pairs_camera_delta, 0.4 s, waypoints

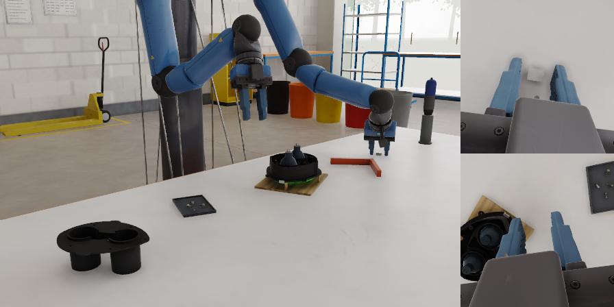R 60 -96 1085, 9 99 -14, -94 4 -33, 32. L 505 -11 1485, 22 65 73, 93 8 -36, 36. Base. Camera 389, -1 -97 -25

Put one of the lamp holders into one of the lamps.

R: position x=+0 y=+0 z=+0 rotation rx=+0.0 ry=+0.2 rz=+0.3 | L: position x=+0 y=+0 z=+0 grip=-33 | base forward=+0 left=+0 turn_left=+0.0
